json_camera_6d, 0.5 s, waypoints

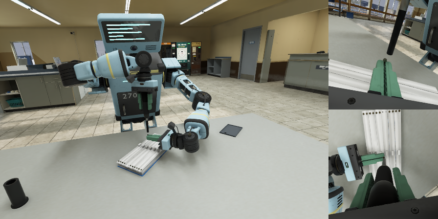R -87 -13 743, 1 97 25, -93 -8 35, 34. L -72 137 788, -90 -2 42, 41 -31 86, 2. Base. Camera 474, -4 -95 -32
{"right": {"position": [-0.087, -0.013, 0.743], "rotation": [-0.359, 0.238, -0.902, -0.933, -0.078, 0.351], "gripper": 0.034}, "left": {"position": [-0.072, 0.137, 0.788], "rotation": [-0.112, -0.949, -0.293, 0.411, -0.313, 0.856], "gripper": 0.002}, "base": [0.000, 0.000, 0.000]}

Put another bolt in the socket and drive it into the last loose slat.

{"right": {"position": [-0.089, -0.003, 0.741], "rotation": [-0.360, 0.240, -0.902, -0.933, -0.077, 0.352], "gripper": 0.000}, "left": {"position": [-0.072, 0.136, 0.788], "rotation": [-0.112, -0.949, -0.293, 0.411, -0.313, 0.856], "gripper": 0.000}, "base": [0.000, 0.000, 0.000]}
